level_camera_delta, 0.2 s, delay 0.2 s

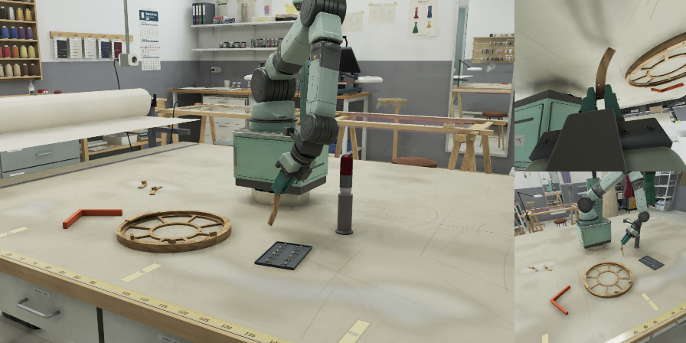R 63 350 1383, -41 79 46, -75 0 -66, 18. Camera 465, 0 22 98, 100 0 0

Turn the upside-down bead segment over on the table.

R504507513520523514496
